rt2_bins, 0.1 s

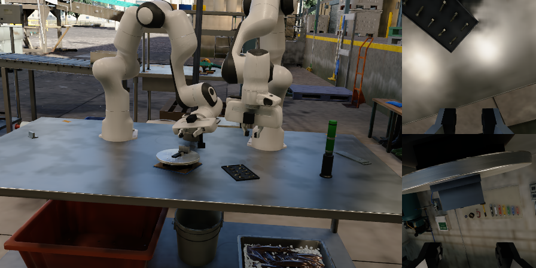R 325 4 871, 88 -37 -31, 44 87 22, 52. L 539 249 949, 0 0 -100, 40 92 0, 25. Camera 1883 150 1309, -96 -6 -27, -7 100 4

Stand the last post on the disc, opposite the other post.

0 136 119 134 154 128 118 77 128 128 128 128 128 128 176
